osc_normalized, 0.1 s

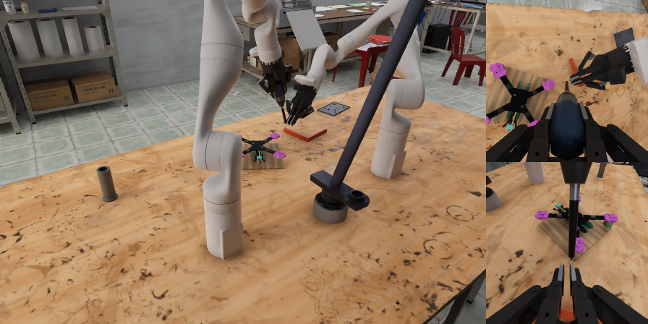R 426 -206 856, -22 73 -64, 95 30 1, 8. L 402 -108 1002, 12 -38 -92, -19 -92 35, 34. Camera -542 664 1433, 72 -47 -52, -55 -84 0

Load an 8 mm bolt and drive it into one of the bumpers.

[0.002, 0.027, 0.014, 0.000, 0.000, 0.000, 0.79, 0.056, 0.059, 0.004, 0.059, 0.013, 0.013, 0.44]
